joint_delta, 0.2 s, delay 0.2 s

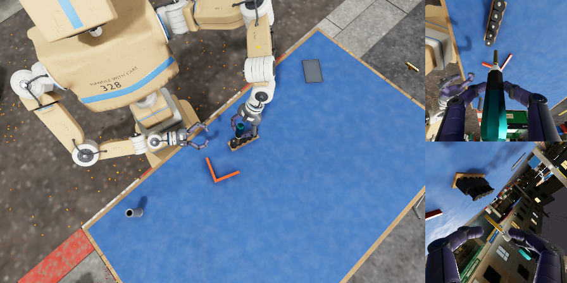R joints 53 5 -100 82 15 -9 14, 385 196 180, 35 92 -18, -57 36 74, 40, tips 0 -29 130, 0 28 131. L joints 119 45 -115 86 -66 30 -22, 468 299 297, 13 -35 -93, 93 37 -1, 23, tips 0 18 145, 0 -21 146. Torso joints 531. Base. Camera 683 112 1136, -27 9 -96, 46 88 -5

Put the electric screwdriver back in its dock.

R500497500498500498499499i500500500 L502503499501499501497485t500476489i500538481 B530385500
